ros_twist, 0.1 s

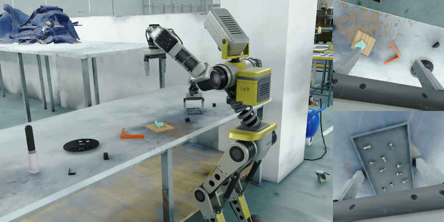R 525 -286 14, 0 -1 -100, 72 69 0, 110. L 356 259 370, 0 1 -100, 0 100 1, 110. Base. Camera -846 1516 649, 64 -71 -27, -75 -66 -3

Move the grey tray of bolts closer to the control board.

right_twist: {linear: {x: 0.000, y: 0.000, z: 0.000}, angular: {x: 0.00, y: 0.00, z: 0.00}}
right_gripper: {position: 0.070}
left_twist: {linear: {x: 0.000, y: 0.000, z: 0.000}, angular: {x: 0.00, y: 0.00, z: 0.00}}
left_gripper: {position: 0.110}
cmd_vel: {linear: {x: 0.000, y: 0.000}, angular: {z: 0.00}}
